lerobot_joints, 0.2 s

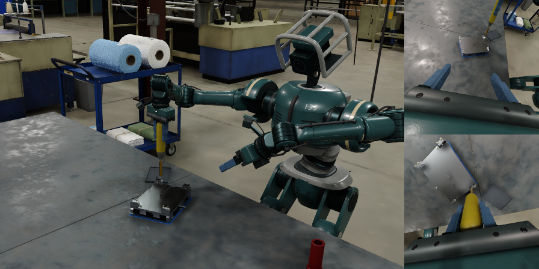R joints 75 66 -53 100 -92 114 30, 434 -383 240, 0 0 -100, 1 -100 0, 34. L joints -64 142 65 88 155 -51 -64, 513 48 296, 1 -78 -63, -100 -2 0, 90. Torso joints 337. Base. Camera 1440 791 816, -68 -65 -34, -70 72 3
{"right_j1.pos": 75.3, "right_j2.pos": 66.2, "right_j3.pos": -53.3, "right_j4.pos": 99.5, "right_j5.pos": -92.4, "right_j6.pos": 113.8, "right_j7.pos": 30.1, "right_grip.pos": 31, "left_j1.pos": -63.8, "left_j2.pos": 142.2, "left_j3.pos": 64.8, "left_j4.pos": 88.0, "left_j5.pos": 155.3, "left_j6.pos": -51.1, "left_j7.pos": -63.6, "left_grip.pos": 82, "t1.pos": 337.2, "forward.pos": 0.0, "left.pos": 0.0, "turn_left.pos": 0.0}

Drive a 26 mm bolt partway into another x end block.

{"right_j1.pos": 75.4, "right_j2.pos": 66.2, "right_j3.pos": -53.2, "right_j4.pos": 99.4, "right_j5.pos": -92.5, "right_j6.pos": 113.9, "right_j7.pos": 29.8, "right_grip.pos": 0, "left_j1.pos": -63.8, "left_j2.pos": 142.1, "left_j3.pos": 64.8, "left_j4.pos": 88.1, "left_j5.pos": 155.3, "left_j6.pos": -51.1, "left_j7.pos": -63.6, "left_grip.pos": 82, "t1.pos": 337.3, "forward.pos": 0.0, "left.pos": 0.0, "turn_left.pos": 0.0}
